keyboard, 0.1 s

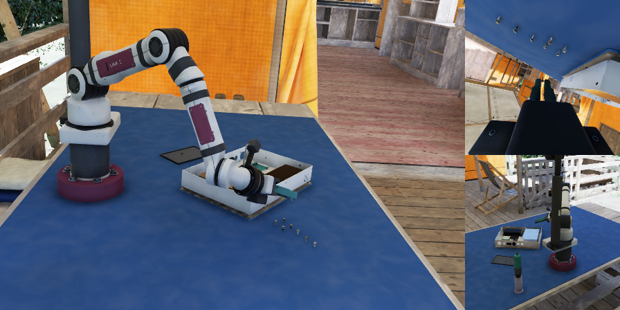R 174 476 1025, 70 43 57, -71 27 65, 6. Camera 557, 3 35 94, 100 -8 0

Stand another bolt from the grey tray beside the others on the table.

> f10 s15 i5 e4 j2 x1
